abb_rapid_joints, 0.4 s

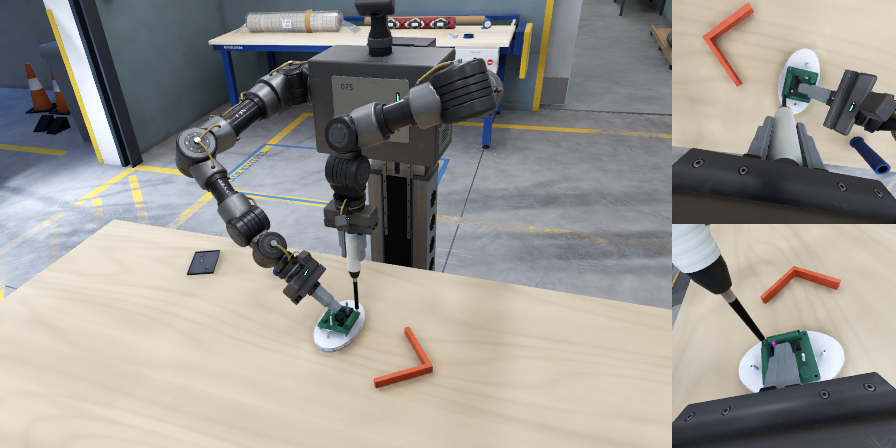R joints 81 18 -123 90 -4 9 -108, 509 47 62, 0 79 -62, 100 0 0, 0. L joints 110 11 -113 109 -66 13 6, 473 89 206, 0 0 -100, 0 -100 0, 30. Torso joints 732. Base. Camera 1323 507 865, -75 -40 -52, -43 90 -7
T_ROB_R: MoveAbsJ [80.8,17.6,-123.4,89.8,-4.5,8.7,-108.1], vmax, fine, tool0;
T_ROB_R: g_MoveTo 0.0;
T_ROB_L: MoveAbsJ [110.3,11.3,-113.3,109.0,-65.6,12.8,6.3], vmax, fine, tool0;
T_ROB_L: g_MoveTo 30.1;
Set_torso [732.0];
Set_base [0.0,0.0,0.0];

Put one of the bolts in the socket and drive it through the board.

T_ROB_R: MoveAbsJ [79.8,17.3,-123.5,88.7,-4.1,9.0,-108.7], vmax, fine, tool0;
T_ROB_L: MoveAbsJ [110.2,11.3,-113.2,109.3,-65.5,12.5,6.7], vmax, fine, tool0;
T_ROB_L: g_MoveTo 20.1;
